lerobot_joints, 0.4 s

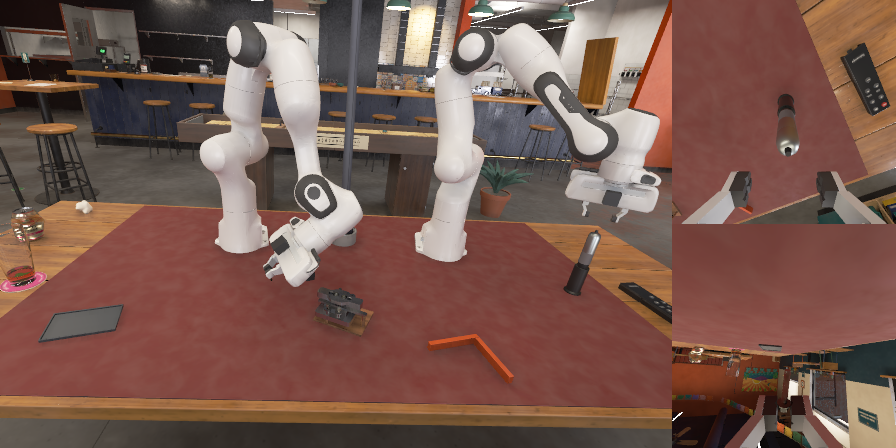R joints 64 13 -21 145 -50 62 -30, 403 -211 113, 24 -77 -59, 93 35 -7, 11. L joints -52 -18 -6 150 -3 48 94, 273 708 257, -1 0 -100, 50 87 0, 55. Camera 1167 -93 597, -91 5 -41, 3 100 6
{"right_j1.pos": 63.6, "right_j2.pos": 13.3, "right_j3.pos": -20.9, "right_j4.pos": 145.4, "right_j5.pos": -50.0, "right_j6.pos": 61.6, "right_j7.pos": -30.0, "right_grip.pos": 13, "left_j1.pos": -52.2, "left_j2.pos": -18.2, "left_j3.pos": -6.3, "left_j4.pos": 150.2, "left_j5.pos": -3.0, "left_j6.pos": 47.9, "left_j7.pos": 93.9, "left_grip.pos": 68}

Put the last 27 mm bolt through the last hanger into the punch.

{"right_j1.pos": 72.6, "right_j2.pos": 18.6, "right_j3.pos": -14.3, "right_j4.pos": 142.4, "right_j5.pos": -64.0, "right_j6.pos": 68.5, "right_j7.pos": -27.0, "right_grip.pos": 8, "left_j1.pos": -52.2, "left_j2.pos": -18.2, "left_j3.pos": -6.3, "left_j4.pos": 150.2, "left_j5.pos": -3.0, "left_j6.pos": 47.9, "left_j7.pos": 93.9, "left_grip.pos": 68}
